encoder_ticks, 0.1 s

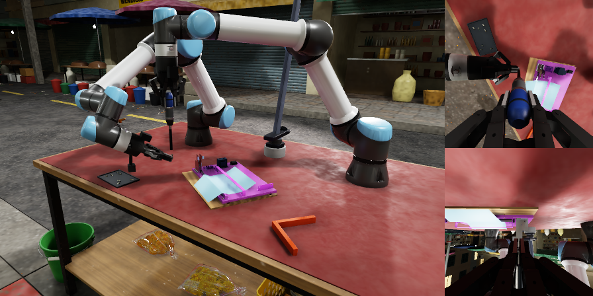R joints -1 36 85 64 65 15, 521 -190 101, -76 44 -48, -50 -86 0, 2. L joints 43 34 51 85 90 -67, 499 -181 308, 0 0 -100, -94 35 0, 29. Camera 1262 600 482, -77 -55 -31, -58 81 0
2037,2463,3013,2773,2782,2220,2,2542,2438,2626,3021,3069,1285,29

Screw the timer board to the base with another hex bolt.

2037,2463,3013,2773,2782,2220,1,2540,2434,2646,3038,3069,1283,0
